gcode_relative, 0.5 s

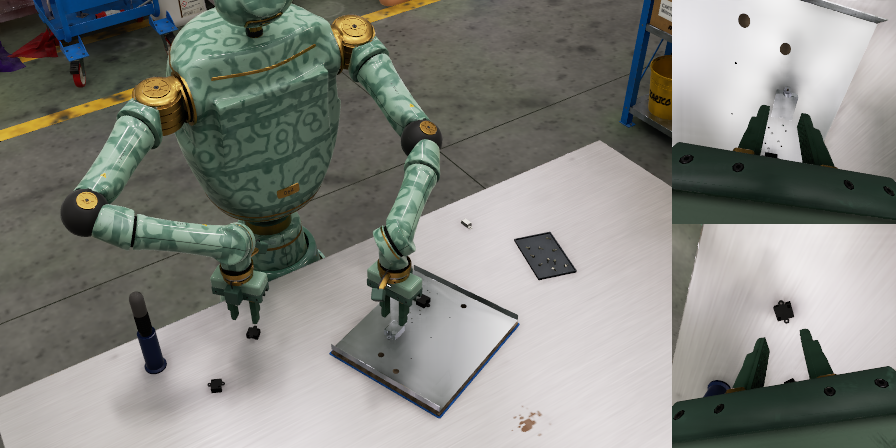R 389 -241 81, -1 0 -100, 75 67 -1, 38. L 558 33 70, 1 -2 -100, -94 -35 0, 35. Base. Camera 1608 -652 1380, -68 36 -64, 51 86 -5

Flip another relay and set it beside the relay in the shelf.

T1 G91 G1 X-4.2 Y11.2 Z-34.8 A-0.2 B0.1 C2.5 S37.9
